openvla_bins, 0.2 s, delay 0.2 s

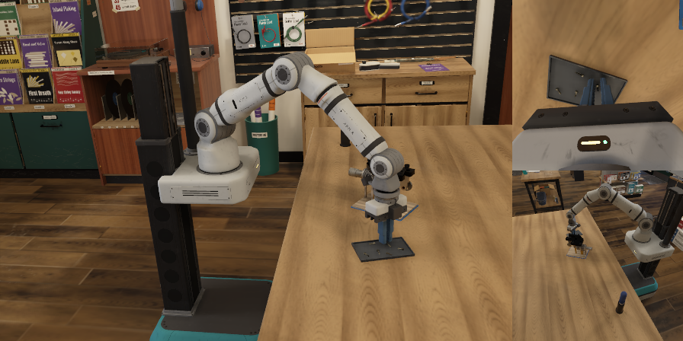R 363 189 1426, 8 92 37, 86 -25 44, 11. Base. Camera 758, -7 -92 -38

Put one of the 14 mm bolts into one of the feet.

128 130 129 128 128 128 25 128 128 128
